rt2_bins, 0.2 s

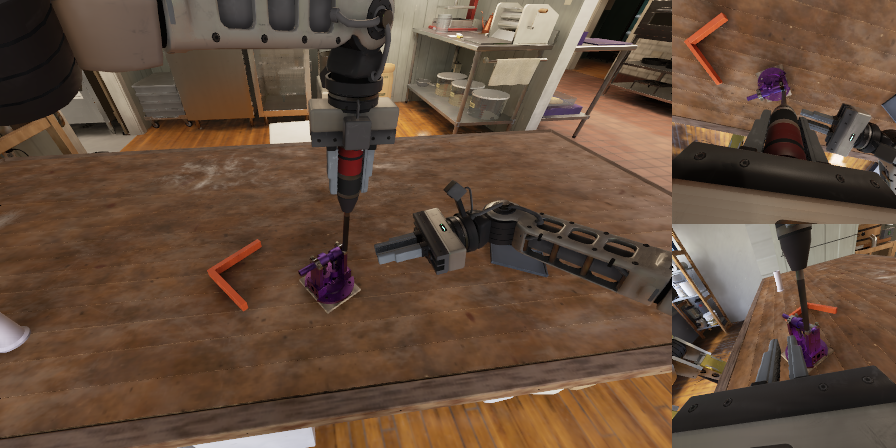R 441 -136 126, 1 97 -23, 100 -1 0, 12. L 481 -77 248, 1 1 -100, 0 -100 -1, 37. Base. Camera 124 -11 475, 76 -10 -65, -13 -99 0

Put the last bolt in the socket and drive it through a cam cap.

0 128 128 128 128 128 128 228 128 128 128 128 128 128 255 128 128 128
